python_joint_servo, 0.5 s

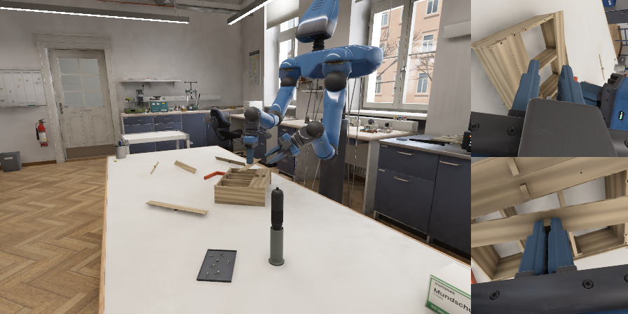R joints -41 53 53 -2 -100 82, 572 205 174, 8 3 -100, 65 75 8, 7. L joints 37 11 114 51 -94 14, 546 354 218, 71 -44 -56, 20 -63 75, 25. Torso joints 637. Base. Camera 1130 1380 501, -37 -90 -23, -92 38 -2
right.servo_j([-0.719, 0.917, 0.917, -0.032, -1.745, 1.427])
right.gripper.move(0.007)
left.servo_j([0.654, 0.192, 1.987, 0.891, -1.643, 0.246])
left.gripper.move(0.025)
torso.move(0.637)
base.move(0.000, 0.000, 0.000)

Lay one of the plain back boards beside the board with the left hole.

right.servo_j([-0.761, 0.873, 0.838, -0.203, -1.667, 1.345])
right.gripper.move(0.000)
left.servo_j([0.654, 0.187, 1.993, 0.886, -1.638, 0.250])
left.gripper.move(0.029)
